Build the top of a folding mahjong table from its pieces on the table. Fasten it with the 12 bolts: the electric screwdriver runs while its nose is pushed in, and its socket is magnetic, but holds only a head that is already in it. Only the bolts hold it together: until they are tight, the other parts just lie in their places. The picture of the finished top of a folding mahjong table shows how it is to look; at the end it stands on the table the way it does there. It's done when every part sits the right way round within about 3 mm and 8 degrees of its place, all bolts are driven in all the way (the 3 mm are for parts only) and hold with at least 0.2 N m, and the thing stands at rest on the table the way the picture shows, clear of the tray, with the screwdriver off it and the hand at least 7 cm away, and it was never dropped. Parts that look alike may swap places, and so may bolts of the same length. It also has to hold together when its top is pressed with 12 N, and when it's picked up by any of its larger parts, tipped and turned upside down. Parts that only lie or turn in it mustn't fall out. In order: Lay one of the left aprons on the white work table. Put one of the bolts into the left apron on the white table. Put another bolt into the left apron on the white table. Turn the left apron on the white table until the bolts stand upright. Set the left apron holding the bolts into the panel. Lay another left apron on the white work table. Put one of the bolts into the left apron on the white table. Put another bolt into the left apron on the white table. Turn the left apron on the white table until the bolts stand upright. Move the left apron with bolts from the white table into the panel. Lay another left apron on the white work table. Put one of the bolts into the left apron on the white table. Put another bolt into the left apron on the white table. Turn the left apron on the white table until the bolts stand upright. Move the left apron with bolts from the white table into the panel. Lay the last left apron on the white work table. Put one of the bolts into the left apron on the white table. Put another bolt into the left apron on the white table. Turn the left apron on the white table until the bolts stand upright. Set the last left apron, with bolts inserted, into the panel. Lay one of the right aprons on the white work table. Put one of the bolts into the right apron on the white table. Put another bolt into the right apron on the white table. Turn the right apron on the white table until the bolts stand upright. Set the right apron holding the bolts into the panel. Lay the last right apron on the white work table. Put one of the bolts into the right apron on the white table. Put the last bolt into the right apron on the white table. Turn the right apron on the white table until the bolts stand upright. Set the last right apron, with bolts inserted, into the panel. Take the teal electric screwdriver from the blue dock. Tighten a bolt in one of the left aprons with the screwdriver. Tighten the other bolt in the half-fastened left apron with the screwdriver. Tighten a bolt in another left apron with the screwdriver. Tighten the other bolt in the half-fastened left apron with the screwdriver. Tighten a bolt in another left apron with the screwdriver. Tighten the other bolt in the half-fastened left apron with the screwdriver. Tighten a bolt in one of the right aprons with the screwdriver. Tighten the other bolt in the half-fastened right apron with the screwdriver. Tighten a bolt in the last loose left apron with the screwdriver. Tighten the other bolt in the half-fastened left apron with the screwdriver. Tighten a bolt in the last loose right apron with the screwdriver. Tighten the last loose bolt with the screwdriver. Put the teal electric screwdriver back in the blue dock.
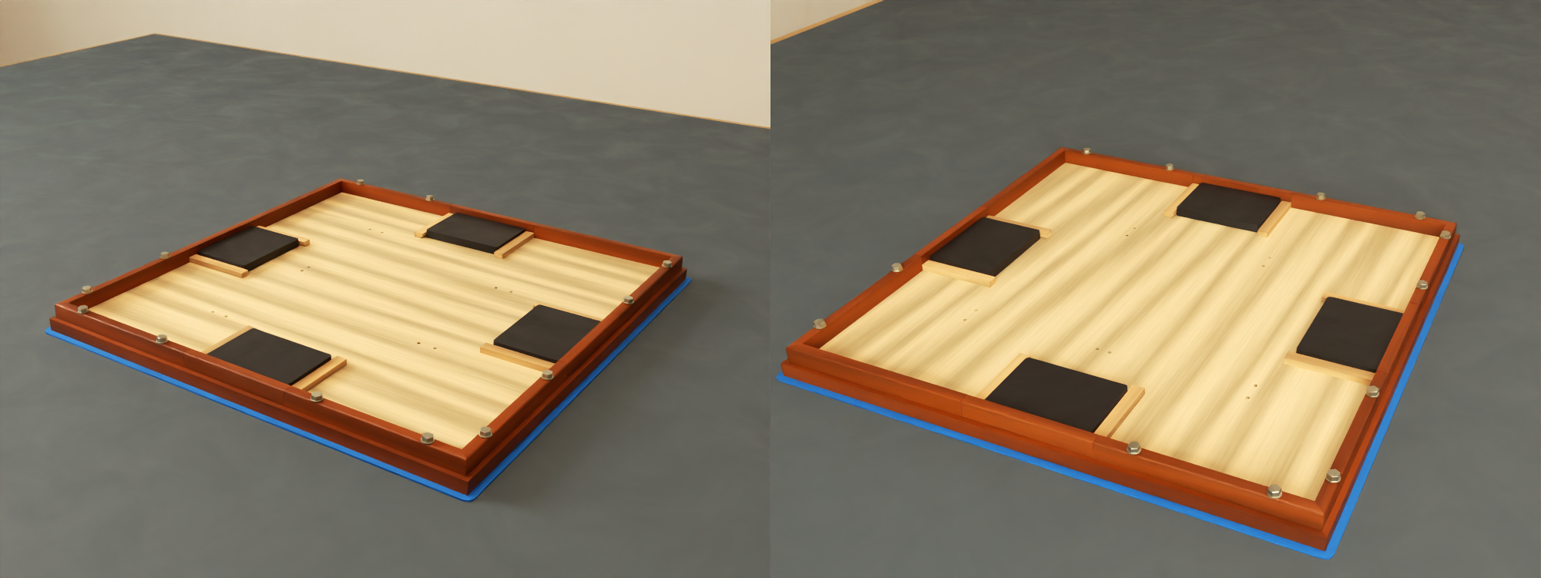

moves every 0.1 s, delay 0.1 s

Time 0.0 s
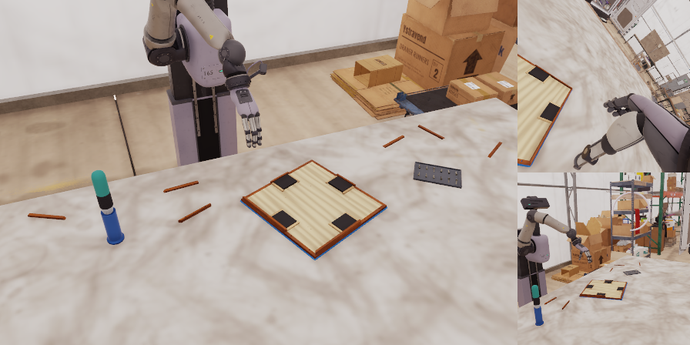C537 R498652499501600502536501407081t513490603i518589604m503589605r489590602e440578570

R500499501
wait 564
B496506500
B487517500
B478530500
B471540500
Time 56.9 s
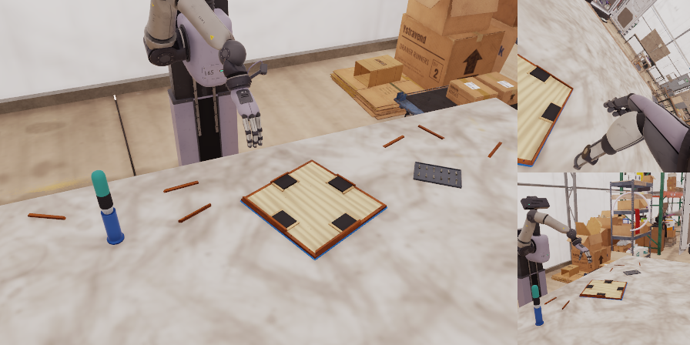C537 R499652501501600502536502407081t513490603i518589604m503589605r489590602e442578573

B467546500
R501500501 B466546500
B470541501
B477531501
